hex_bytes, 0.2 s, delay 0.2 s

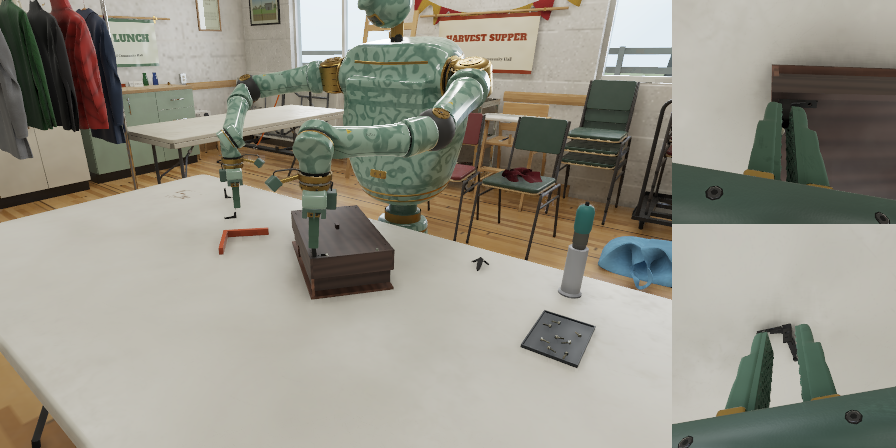R -328 464 1384, 0 100 1, 24 1 -97, 19. L -52 379 872, -5 100 3, -4 -3 100, 6. Base. Camera 515, 0 36 93, 100 1 0

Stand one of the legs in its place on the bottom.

800800800800800800D318007FC804800800800CEF800800800
